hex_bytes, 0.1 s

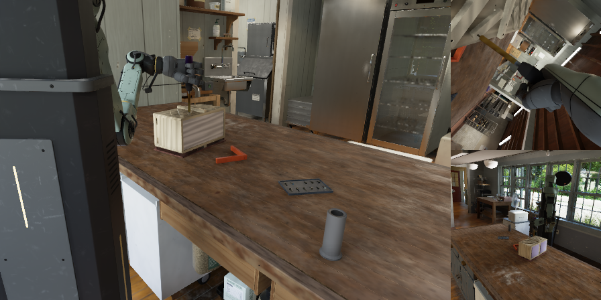R -80 105 1161, 83 8 -55, 55 6 84, 0, tips 44 75 123, 27 48 79, 7 48 78, -13 44 72. Base. Camera 425, 1 32 95, 100 -2 0

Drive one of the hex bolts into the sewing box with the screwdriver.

800800800800800800FFF800800800800800800800800800800800800800800800
